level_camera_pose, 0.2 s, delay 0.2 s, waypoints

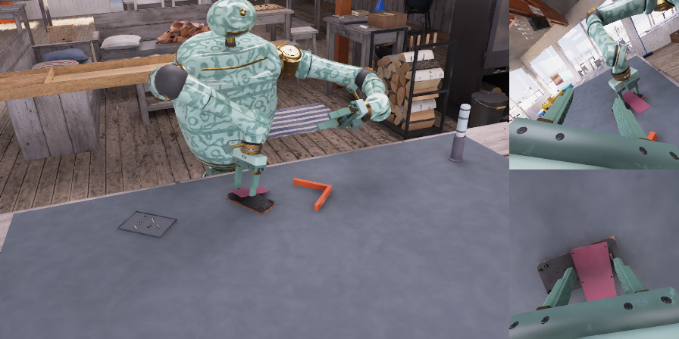R -64 704 1207, -19 96 -19, -67 1 74, 64. L 199 512 1267, -88 1 -48, -34 71 62, 66. Base. Camera 1503, -2 47 88, 100 5 0
R484676552481596481433501574064 L550628567412501452466571562066 B500500500

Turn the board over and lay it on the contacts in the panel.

R484677551480596482432500574064 L550628567413501451465571562066
